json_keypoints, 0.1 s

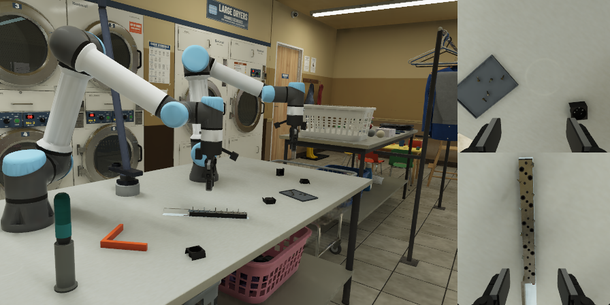R 440 27 888, 0 0 -100, 57 -82 0, 49. L 464 594 963, 1 0 -100, -55 84 0, 65. Camera 1199 -854 1196, -60 78 -17, 79 62 4
{"right": {"points": [440.2, 27.9, 1008.0, 420.5, 55.6, 887.9, 459.6, -0.9, 888.1]}, "left": {"points": [462.8, 593.9, 1083.0, 440.4, 629.2, 962.8, 486.7, 558.1, 963.2]}}

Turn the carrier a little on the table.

{"right": {"points": [436.0, 36.0, 1001.0, 416.3, 64.2, 881.0, 456.7, 8.6, 881.0]}, "left": {"points": [462.8, 636.8, 1058.0, 438.0, 670.2, 938.1, 489.4, 605.3, 938.0]}}
